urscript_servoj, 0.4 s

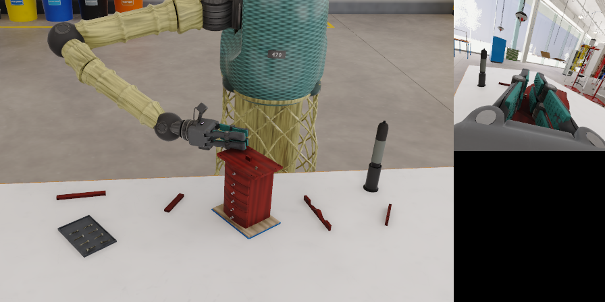R joints 72 69 78 125 45 -24 -156, 609 -105 222, 35 94 6, 94 -35 -5, 13. Torso joints 667. Base. Camera 1823 -93 854, -87 -4 -49, -6 100 3
servoj([1.2570, 1.2010, 1.3633, 2.1764, 0.7835, -0.4269, -2.7223])
rq_move(225)
set_torso([0.667])
set_base([0.000, 0.000, 0.0000])

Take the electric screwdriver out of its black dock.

servoj([1.2939, 1.2289, 1.3471, 2.1953, 0.7569, -0.4197, -2.6790])
